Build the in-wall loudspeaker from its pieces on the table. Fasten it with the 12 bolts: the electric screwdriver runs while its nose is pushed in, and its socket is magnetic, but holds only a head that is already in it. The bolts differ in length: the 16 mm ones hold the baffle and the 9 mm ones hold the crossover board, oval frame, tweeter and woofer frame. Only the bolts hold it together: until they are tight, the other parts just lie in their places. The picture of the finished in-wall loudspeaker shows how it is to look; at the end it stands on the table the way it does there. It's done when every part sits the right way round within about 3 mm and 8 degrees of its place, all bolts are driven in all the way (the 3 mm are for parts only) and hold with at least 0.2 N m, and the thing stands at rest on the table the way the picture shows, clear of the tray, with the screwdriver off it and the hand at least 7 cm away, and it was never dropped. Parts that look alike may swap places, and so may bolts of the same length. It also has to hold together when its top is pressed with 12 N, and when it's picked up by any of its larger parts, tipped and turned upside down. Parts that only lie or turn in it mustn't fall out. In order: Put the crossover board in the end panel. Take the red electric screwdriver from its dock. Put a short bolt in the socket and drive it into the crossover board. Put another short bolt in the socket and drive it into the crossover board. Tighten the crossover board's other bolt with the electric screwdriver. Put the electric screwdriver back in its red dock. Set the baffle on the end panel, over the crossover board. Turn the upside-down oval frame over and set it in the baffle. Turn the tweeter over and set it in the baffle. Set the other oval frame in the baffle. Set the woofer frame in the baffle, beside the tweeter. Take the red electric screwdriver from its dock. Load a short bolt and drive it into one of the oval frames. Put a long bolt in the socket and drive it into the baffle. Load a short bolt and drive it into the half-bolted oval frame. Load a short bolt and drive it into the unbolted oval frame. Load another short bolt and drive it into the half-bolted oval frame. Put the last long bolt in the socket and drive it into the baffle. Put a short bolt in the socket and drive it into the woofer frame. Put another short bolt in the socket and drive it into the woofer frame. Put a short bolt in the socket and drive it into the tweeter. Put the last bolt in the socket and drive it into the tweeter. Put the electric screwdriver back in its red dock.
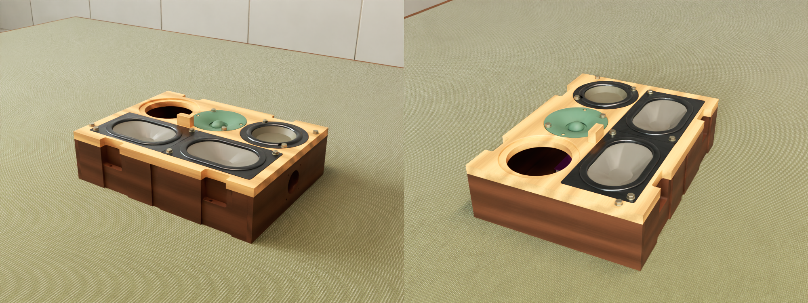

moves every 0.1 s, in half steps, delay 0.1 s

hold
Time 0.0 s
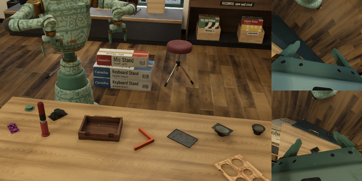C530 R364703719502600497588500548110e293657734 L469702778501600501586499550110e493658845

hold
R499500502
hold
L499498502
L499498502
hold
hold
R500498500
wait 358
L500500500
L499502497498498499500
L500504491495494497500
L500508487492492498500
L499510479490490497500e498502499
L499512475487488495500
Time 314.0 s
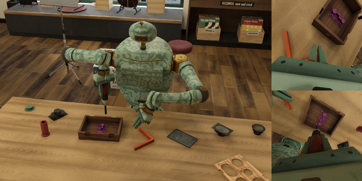C530 R457718609498600502415499447032e404675656 L502756588452587505467477591006e596717613

L614506489521446472500
L615506490519446472500
L617504491516444472500
L616504492514442473500
L615504491510442471500
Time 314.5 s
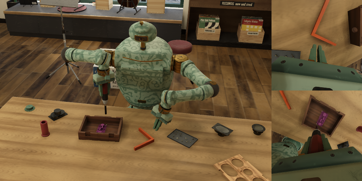C530 R457718609498600502415499447032e404675656 L534757584474596502420477555006e613710620

L613504490507442472500
L608502490507444474500
L598504492503450477500
L580504494501460480500
L550506499500476487500
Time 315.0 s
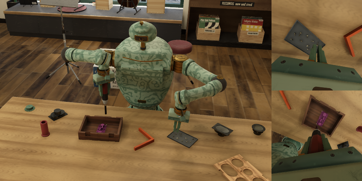C530 R457718609498600502415499447032e404675656 L559759581493600500401493513006e621707625

L525506499501488494500
L509506500
hold
hold
hold
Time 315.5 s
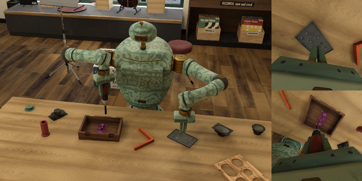C530 R457718609498600502415499447032e404675656 L566760580498600500400498501006e623707627

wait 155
L500502500
L500506500498502499500
L501510498
L501510498500504500500
L501510498500504500500
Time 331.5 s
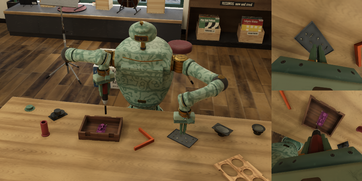C530 R457718609498600502415499447032e404675656 L566762580499600500400499503006e623707627

L500510500500504500500
L500510500500504500500
L501510498500504500500
L501510498500504500500
L500510500
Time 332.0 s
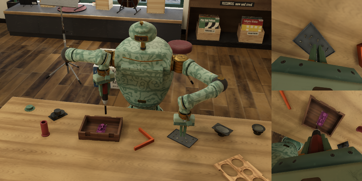C530 R457718609498600502415499447032e404675656 L566765579499600500400499506006e623708626

L500510500500504500500
L501510498
L501510498500504500500
L501510498498504499500
L499510497498504499500
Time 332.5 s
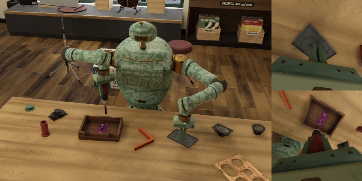C530 R457718609498600502415499447032e404675656 L566769578499600500401499510006e622710626

L498510499
L500510500
L501508503
L500508504
L500508504
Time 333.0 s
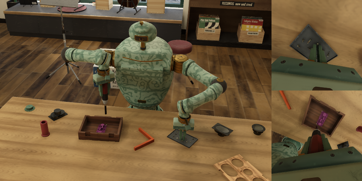C530 R457718609498600502415499447032e404675656 L566771578499600500401499511006e622711626

L501506503
L500498500
hold
hold
hold
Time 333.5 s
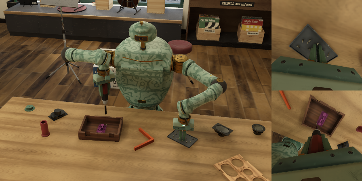C530 R457718609498600502415499447032e404675656 L566771578499600500401499511006e622711626

hold
hold
hold
hold
L502500501
hold
hold
L502500501500500500497
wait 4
